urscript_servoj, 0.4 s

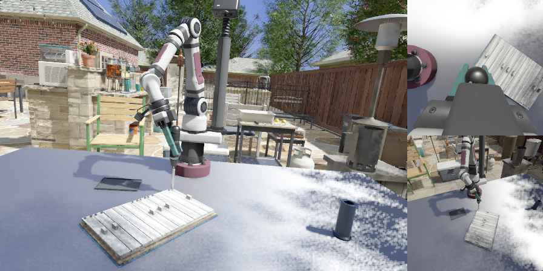R joints 32 8 134 15 60 -150, 246 -38 160, 9 43 -90, 98 -20 0, 31. Camera 1064 57 396, -98 -1 -21, -3 100 7
servoj([0.5644, 0.1422, 2.3459, 0.2690, 1.0556, -2.6120])
rq_move(157)

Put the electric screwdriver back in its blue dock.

servoj([0.4738, 0.0141, 2.3211, 0.2188, 1.1605, -2.4599])
rq_move(255)
